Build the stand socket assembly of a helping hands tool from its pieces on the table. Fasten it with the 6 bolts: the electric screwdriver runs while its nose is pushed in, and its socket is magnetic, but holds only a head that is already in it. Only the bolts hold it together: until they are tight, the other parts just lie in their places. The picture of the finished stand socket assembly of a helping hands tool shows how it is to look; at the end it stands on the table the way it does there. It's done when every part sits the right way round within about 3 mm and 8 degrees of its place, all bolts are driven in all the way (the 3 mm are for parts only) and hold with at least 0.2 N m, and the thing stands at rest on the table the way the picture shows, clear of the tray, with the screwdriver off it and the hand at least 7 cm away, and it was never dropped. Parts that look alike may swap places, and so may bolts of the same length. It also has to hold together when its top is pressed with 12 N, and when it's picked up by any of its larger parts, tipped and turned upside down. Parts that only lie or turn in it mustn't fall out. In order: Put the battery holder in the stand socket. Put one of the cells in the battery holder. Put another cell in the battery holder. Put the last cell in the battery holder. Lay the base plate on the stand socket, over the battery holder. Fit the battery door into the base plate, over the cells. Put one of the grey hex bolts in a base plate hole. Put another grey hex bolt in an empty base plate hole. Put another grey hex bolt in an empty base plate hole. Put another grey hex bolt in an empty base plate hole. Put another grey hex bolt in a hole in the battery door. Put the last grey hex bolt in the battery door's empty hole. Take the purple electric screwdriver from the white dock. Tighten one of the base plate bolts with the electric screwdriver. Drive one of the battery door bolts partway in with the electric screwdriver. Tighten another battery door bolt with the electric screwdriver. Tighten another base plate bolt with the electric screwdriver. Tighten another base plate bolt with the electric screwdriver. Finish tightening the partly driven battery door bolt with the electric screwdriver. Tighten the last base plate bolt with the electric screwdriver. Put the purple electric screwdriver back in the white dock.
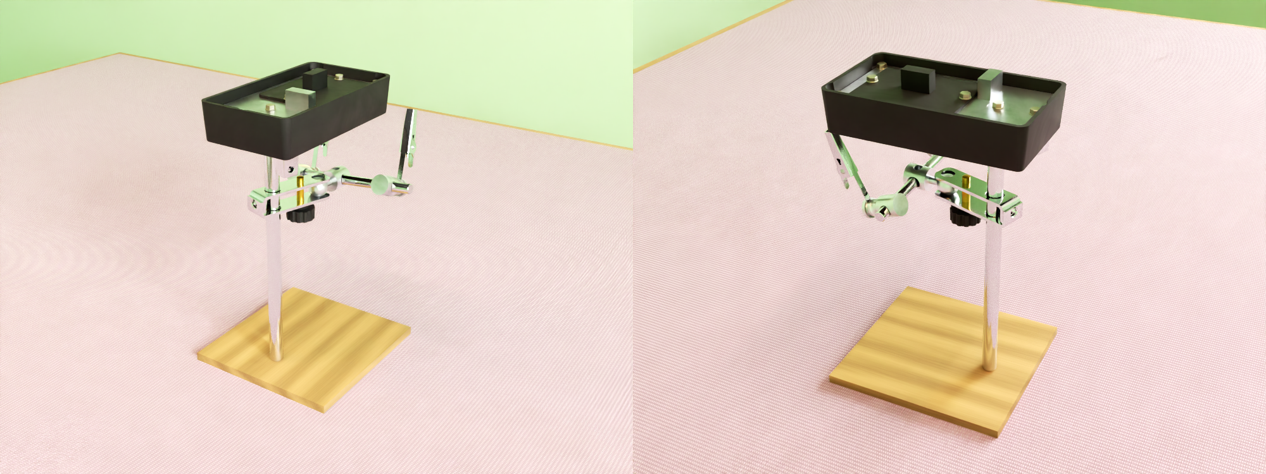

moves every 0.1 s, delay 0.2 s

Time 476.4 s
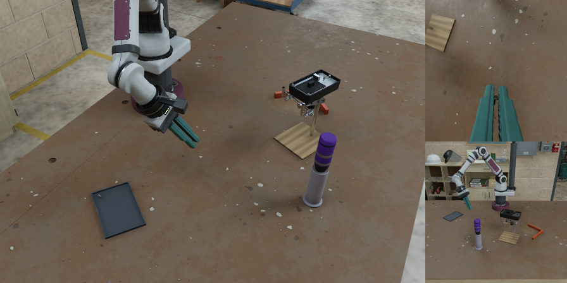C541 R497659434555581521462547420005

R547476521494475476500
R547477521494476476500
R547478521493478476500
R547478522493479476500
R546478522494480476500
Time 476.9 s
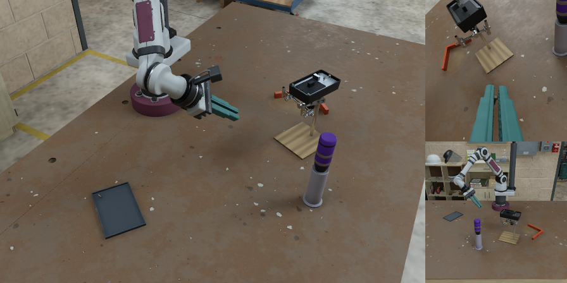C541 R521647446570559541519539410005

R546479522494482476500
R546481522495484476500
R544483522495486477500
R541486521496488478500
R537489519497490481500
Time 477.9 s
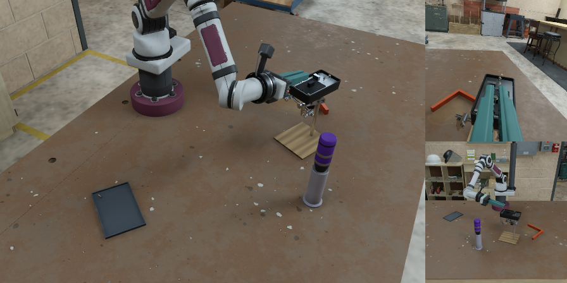C541 R559635465572520567569494428005

R500502501500500500500
R500500500
hold
hold
hold
hold
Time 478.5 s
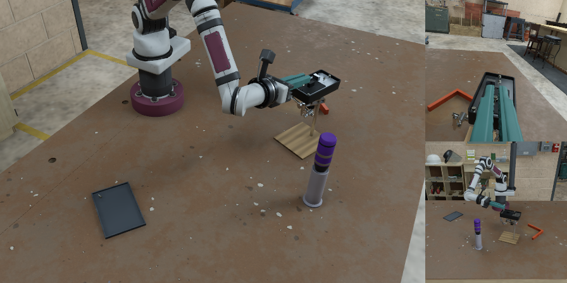C541 R559636466572519567569493428005

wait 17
R500502500
R500505500
R500507500
R500506499
R500505499
R500503500
R500502501
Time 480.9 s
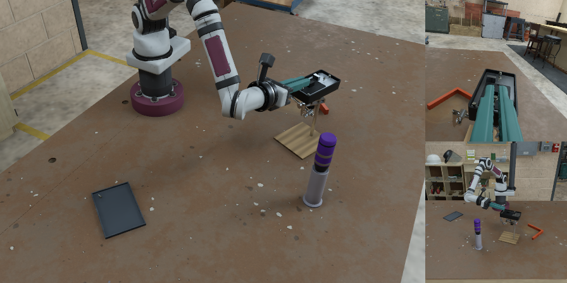C541 R559639465571519567569493428005

R500502500
R500502500
R499502500
hold
R500501500
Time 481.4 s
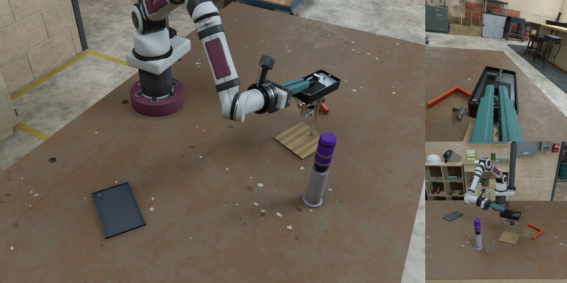C541 R559640466572519567569493428005

hold
hold
hold
hold
hold
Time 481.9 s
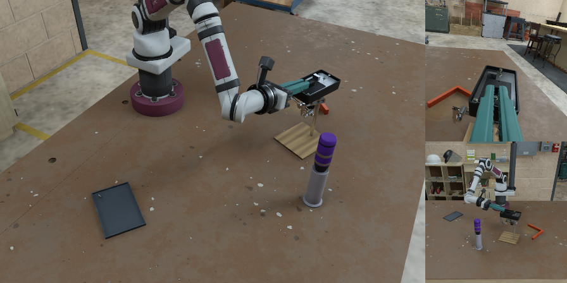C541 R559641466572519567569493428005

hold
hold
hold
hold
hold
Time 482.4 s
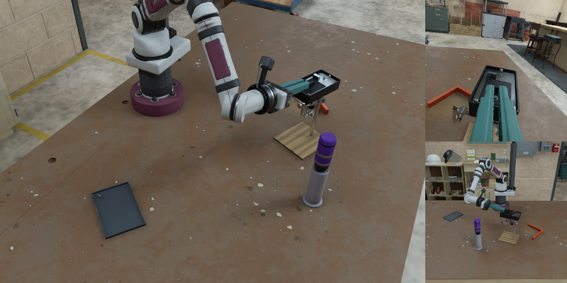C541 R559640466572519567569493428005

hold
hold
hold
hold
hold
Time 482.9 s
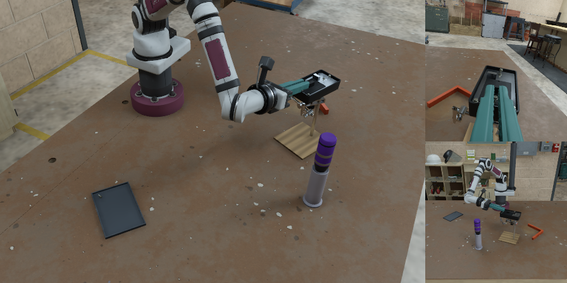C541 R559640466572519567569493428005

hold
hold
hold
hold
hold
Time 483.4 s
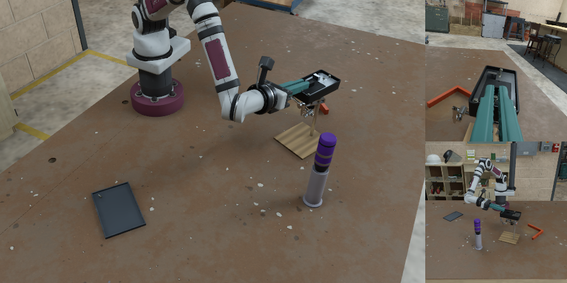C541 R559640466572519567569493428005

R500500500500500500515
R500500500500500500506
hold
hold
hold
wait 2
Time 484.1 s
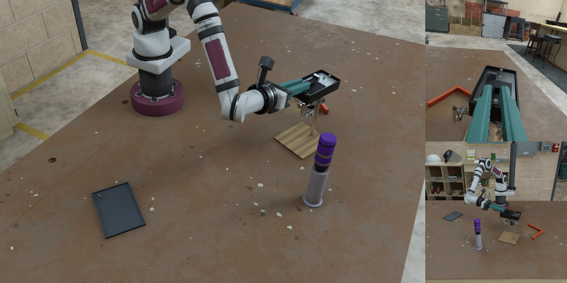C541 R559640466572519567569493428011

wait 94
R499498499
R496492497499501501500
R490487494499502503506
R476493488498504507500
R462505481497507511500
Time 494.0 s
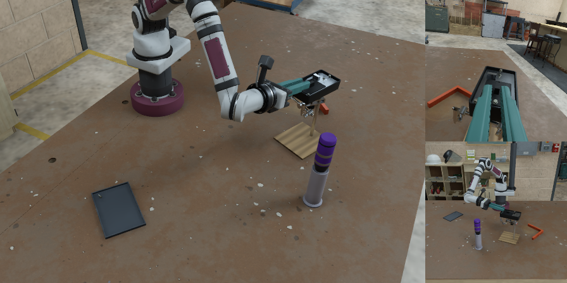C541 R558638465572520566569493428011

R455513477497509514500
R452517476497510516500
R451519477497510517500
R450520478496511518500
R449521479497512519500
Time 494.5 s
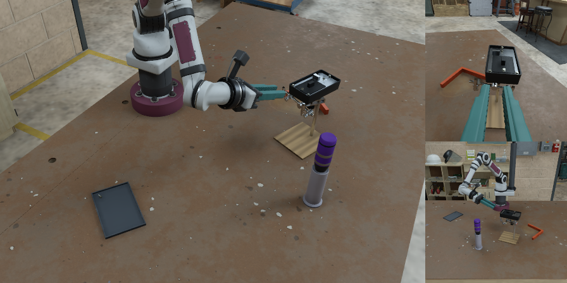C541 R537642454575540554557503418017

R449522479497513519500
R449523480497513519500
R449524480498514520500
R449524480498515520500
R449524479498516521500
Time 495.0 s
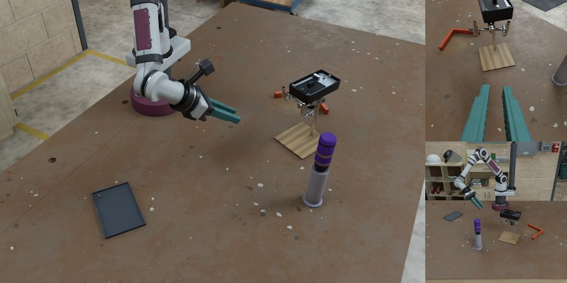C541 R511654443568565534533514407017

R448524479498517521500
R448524479498517520500
R448523479499517520500
R448523479499518520500
R447523479499518520500
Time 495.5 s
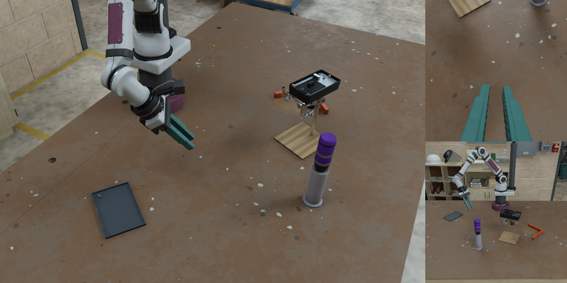C541 R482667431547587514495518402017

R447523480499517519500
R447522481499516518500
R448521482499516518500
R451519483499515516500
R455518485499513514500
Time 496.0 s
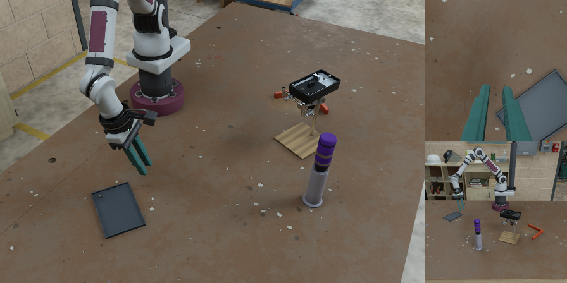C541 R458678422523597504464512407017

R462516488499511512500
R470515491499508510500
R480515494499505507500
R489515497500503504500
R495511499
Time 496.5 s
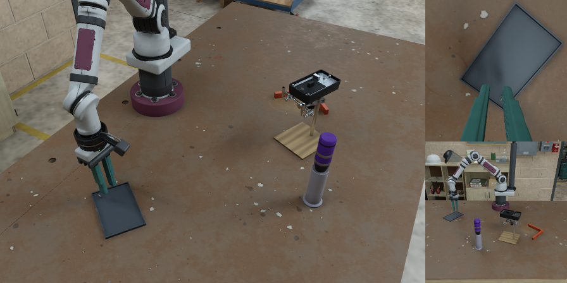C541 R438687415503600500445502416017

hold
hold
hold
hold
hold
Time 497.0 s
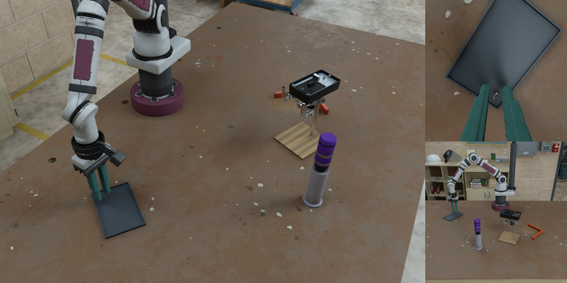C541 R436691415501600500444501417017

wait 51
R500500500500500500495
hold
hold
R500500500500500500505
hold
hold
hold
R500502500
R500505500500499500500
R500507500500498500500
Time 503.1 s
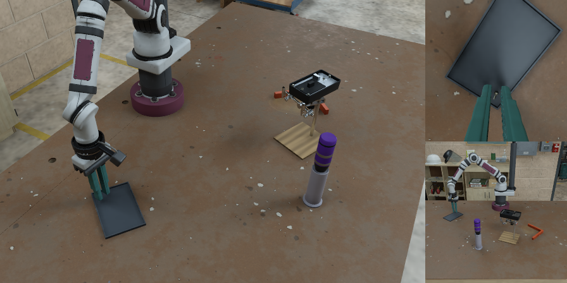C541 R436691415501600500444501417012

R500507500
R500505500
R500504500
hold
hold
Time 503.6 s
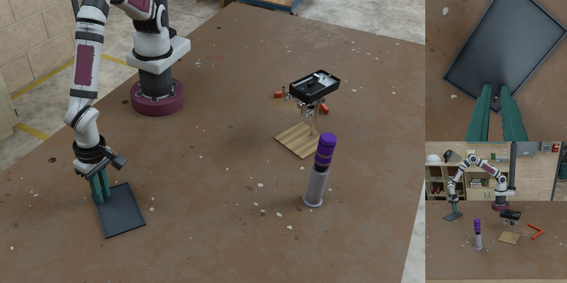C541 R436694415501600501445501416012

R500501500499500500496
hold
R500501500500500500496
R499501500500500500497
hold
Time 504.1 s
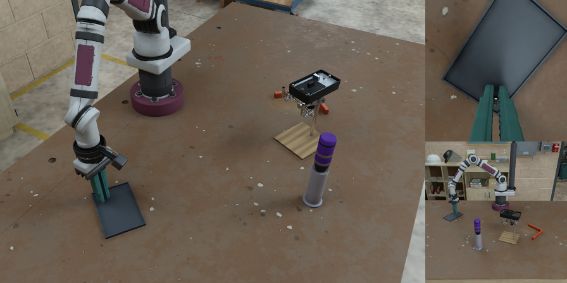C541 R436694415501600500445500416007

hold
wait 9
R500501500500500500512
hold
hold
hold
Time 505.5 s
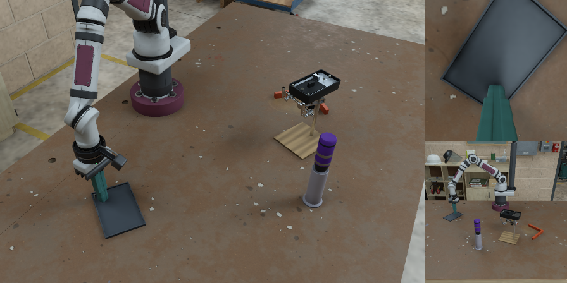C541 R436694415501600500445500416000

hold
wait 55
R501498500500499500500
R501488499500497500500
R502477498500493500540
R504473495500482500540
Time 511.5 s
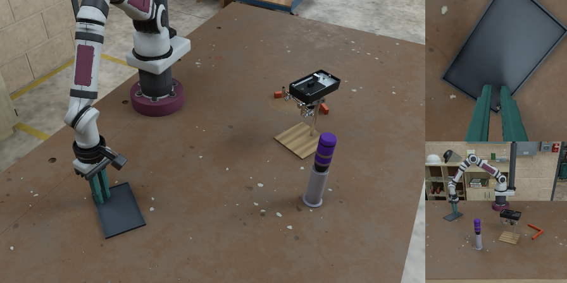C541 R436693415501600500446500416012

R506474491501471500540
R508477489501465500540
R509480489500465500540
R508483490500467500528
R507485491500469500500
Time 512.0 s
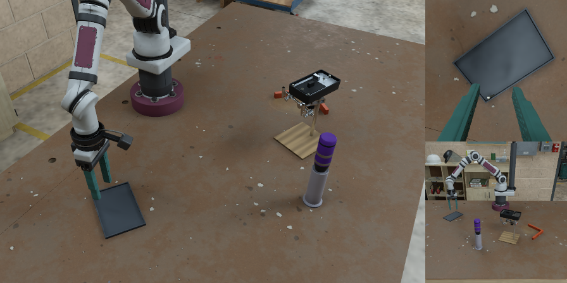C541 R439680411500600500487500401059

R506488492500473500500
R505491493500478500500
R504493495500483500500
R503495496500488500500
R502497498500493499500
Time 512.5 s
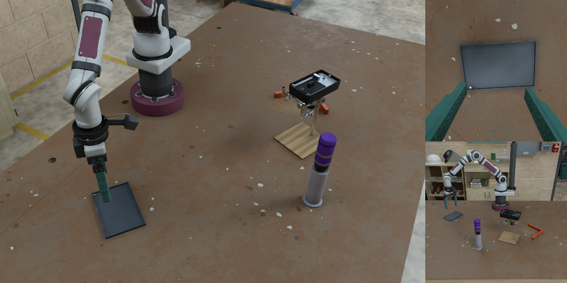C541 R442673408500600500536500407080

hold
R500500500500500500500
hold
hold
hold
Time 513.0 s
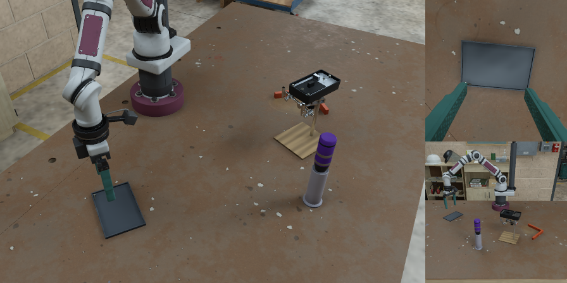C541 R442672407500600500544500410080

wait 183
R499500501500499500460
R496503503500493500460
R492505506500485500460
R488508509500478500460
R486510512500474500470
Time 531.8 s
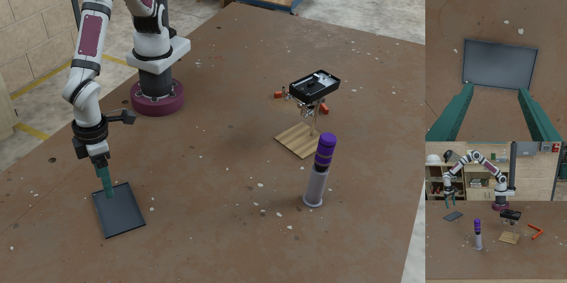C541 R440674409500600500556500417040

R485513513500471500500
R485514514500470500500
R486515513501472501500
R487515512501475501500
R490516510500479501500
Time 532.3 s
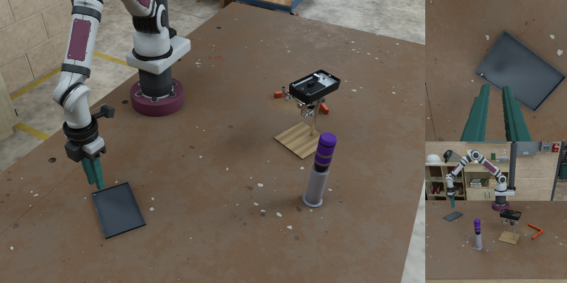C541 R433680415500600500588500452017

R492517508500484500500
R496517505500490500500
R498515502
R500509501
hold
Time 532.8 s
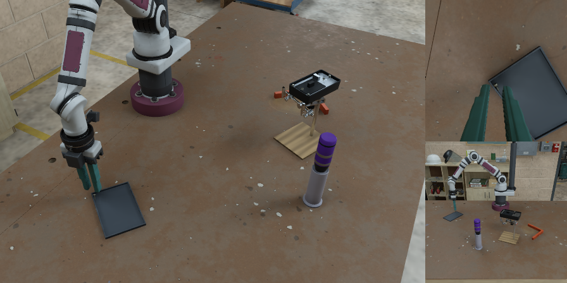C541 R429689418500600500597500475017

hold
hold
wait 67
R500502499
R501506499
R501508499
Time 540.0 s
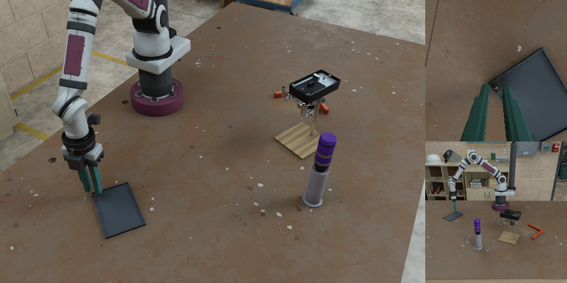C541 R429690418500600500597500475017

R500508499
R501505499
R503502499
R505500499
R506500499
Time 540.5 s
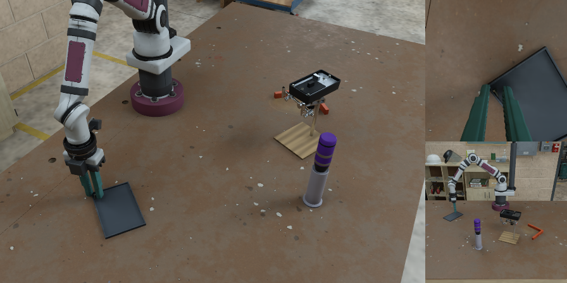C541 R430693418500600500597500475017

R506500499
R506500499
R507500498
R507499498
R507499498
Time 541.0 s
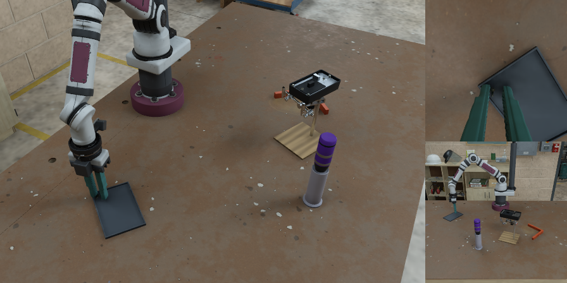C541 R433693417500600500597500475017

R506500499
R505501499
R504500499
R504500498
R503500499
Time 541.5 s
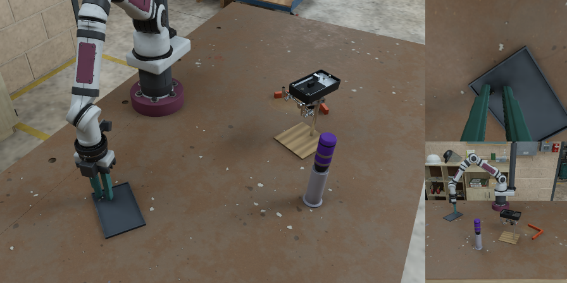C541 R436693416500600500597500475017

R501499500
R499496501
R499495502500504500500
R499496503500511500500
R500497504500515500500
